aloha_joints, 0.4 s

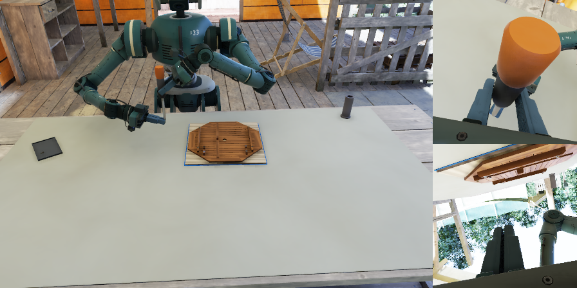R joints 24 50 -39 109 -58 43 -72, 427 -80 129, 17 97 -20, -99 17 0, 2. L joints 66 24 -53 111 -100 69 -4, 429 -67 268, 14 -79 -60, -98 -17 0, 29. Torso joints 332. Base. Camera 1610 95 793, -83 3 -55, 5 100 -1
[1.144, 0.422, -0.917, 1.941, -1.748, 1.201, -0.066, 0.26, 0.419, 0.870, -0.686, 1.894, -1.006, 0.757, -1.254, 0.02, 0.332, 0.000, 0.000, 0.000]

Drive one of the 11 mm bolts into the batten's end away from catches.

[1.142, 0.423, -0.919, 1.942, -1.750, 1.201, -0.066, 0.00, 0.427, 0.873, -0.683, 1.904, -1.003, 0.754, -1.243, 0.03, 0.332, 0.000, 0.000, 0.000]
